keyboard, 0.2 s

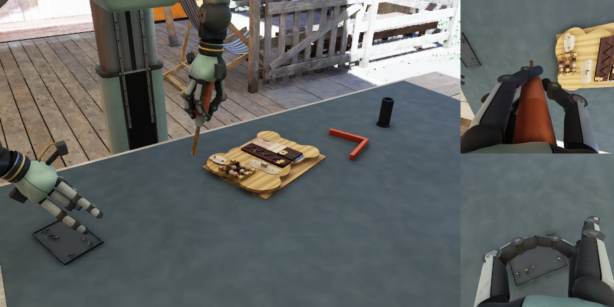R -334 546 742, 56 76 33, 51 0 -86, 0, tips 0 -8 128, 23 84 143, 0 6 130, -23 78 145. L -68 427 958, -14 99 -9, 84 16 52, 27, tips 0 15 144, 23 0 146, 0 -30 147, -23 -1 146. Base. Camera 644, 0 50 87, 100 0 0

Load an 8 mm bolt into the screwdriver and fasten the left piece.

R> d3 r3 w6 i1 q1 l3 L> a33 r2 s30 k3 j5 x15
